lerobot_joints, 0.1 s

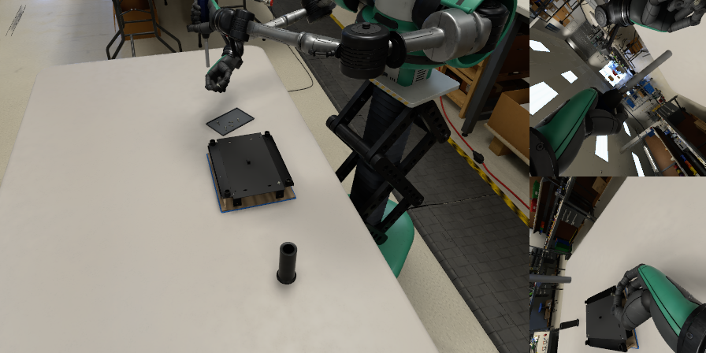R joints -19 51 9 104 107 -39 46, 453 -289 167, 26 95 -15, 79 -30 -53, 0, tips 18 40 106, 20 53 107, 7 45 63, -10 43 56, -22 42 51. L joints 92 -2 -95 70 -29 4 25, 537 -319 388, 78 -62 -7, 62 77 13, 0, tips 35 -64 103, 20 -38 67, 6 -37 67, -9 -33 63, -22 -32 60. Torso joints 309. Base. Camera 865 750 819, -36 -64 -68, -88 48 1
{"right_j1.pos": -18.8, "right_j2.pos": 50.9, "right_j3.pos": 9.4, "right_j4.pos": 104.1, "right_j5.pos": 106.5, "right_j6.pos": -38.8, "right_j7.pos": 46.2, "right_grip.pos": 0, "right_thumb_x.pos": 18.0, "right_thumb_y.pos": 40.2, "right_thumb_z.pos": 105.8, "right_index_x.pos": 19.9, "right_index_y.pos": 52.7, "right_index_z.pos": 107.3, "right_middle_x.pos": 6.6, "right_middle_y.pos": 45.1, "right_middle_z.pos": 62.6, "right_ring_x.pos": -9.8, "right_ring_y.pos": 42.6, "right_ring_z.pos": 55.7, "right_little_x.pos": -22.0, "right_little_y.pos": 42.0, "right_little_z.pos": 50.9, "left_j1.pos": 92.3, "left_j2.pos": -2.0, "left_j3.pos": -95.4, "left_j4.pos": 69.5, "left_j5.pos": -28.5, "left_j6.pos": 4.2, "left_j7.pos": 25.3, "left_grip.pos": 0, "left_thumb_x.pos": 34.9, "left_thumb_y.pos": -64.0, "left_thumb_z.pos": 102.5, "left_index_x.pos": 19.7, "left_index_y.pos": -38.2, "left_index_z.pos": 67.4, "left_middle_x.pos": 5.5, "left_middle_y.pos": -36.9, "left_middle_z.pos": 67.2, "left_ring_x.pos": -9.1, "left_ring_y.pos": -33.2, "left_ring_z.pos": 62.9, "left_little_x.pos": -22.1, "left_little_y.pos": -31.6, "left_little_z.pos": 60.1, "t1.pos": 309.4, "forward.pos": 0.0, "left.pos": 0.0, "turn_left.pos": 0.0}

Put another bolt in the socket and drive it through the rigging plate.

{"right_j1.pos": -15.2, "right_j2.pos": 41.9, "right_j3.pos": 11.0, "right_j4.pos": 100.1, "right_j5.pos": 112.7, "right_j6.pos": -42.7, "right_j7.pos": 33.2, "right_grip.pos": 0, "right_thumb_x.pos": 18.0, "right_thumb_y.pos": 44.3, "right_thumb_z.pos": 103.8, "right_index_x.pos": 20.4, "right_index_y.pos": 47.8, "right_index_z.pos": 104.3, "right_middle_x.pos": 6.6, "right_middle_y.pos": 44.9, "right_middle_z.pos": 62.7, "right_ring_x.pos": -9.8, "right_ring_y.pos": 42.8, "right_ring_z.pos": 55.4, "right_little_x.pos": -21.4, "right_little_y.pos": 41.1, "right_little_z.pos": 51.5, "left_j1.pos": 92.6, "left_j2.pos": -2.0, "left_j3.pos": -95.7, "left_j4.pos": 69.6, "left_j5.pos": -28.3, "left_j6.pos": 4.2, "left_j7.pos": 25.7, "left_grip.pos": 0, "left_thumb_x.pos": 34.6, "left_thumb_y.pos": -65.0, "left_thumb_z.pos": 101.7, "left_index_x.pos": 20.2, "left_index_y.pos": -45.1, "left_index_z.pos": 59.2, "left_middle_x.pos": 5.3, "left_middle_y.pos": -45.7, "left_middle_z.pos": 59.1, "left_ring_x.pos": -10.3, "left_ring_y.pos": -44.1, "left_ring_z.pos": 53.7, "left_little_x.pos": -22.5, "left_little_y.pos": -41.4, "left_little_z.pos": 47.5, "t1.pos": 309.4, "forward.pos": 0.0, "left.pos": 0.0, "turn_left.pos": 0.0}
